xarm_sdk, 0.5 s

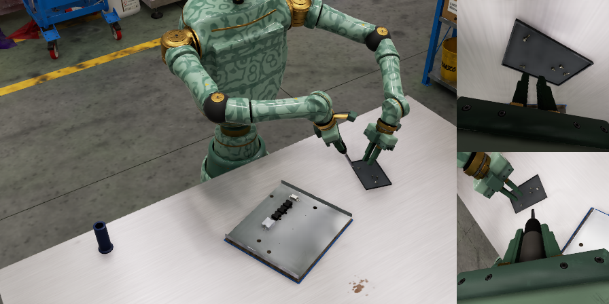R 538 77 215, 1 47 -88, 86 -46 -24, 29. L 521 236 53, -1 -44 -90, 100 -4 1, 15. Base. Camera 1607 -896 1380, -68 36 -64, 51 86 -5
right.set_servo_cartesian([538.4, 76.9, 215.3, -164.7, -24.2, 55.6])
right.set_gripper_position(227)
left.set_servo_cartesian([521.4, 236.2, 52.9, 179.3, 26.3, 87.2])
left.set_gripper_position(119)
base.move(0.0, 0.0, 0.0)

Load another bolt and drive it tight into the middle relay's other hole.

right.set_servo_cartesian([542.4, -48.8, 223.7, -173.8, -10.2, 58.7])
right.set_gripper_position(2)
left.set_servo_cartesian([499.2, 222.5, 41.6, 180.1, 0.4, 84.7])
base.move(0.0, 0.1, 0.0)
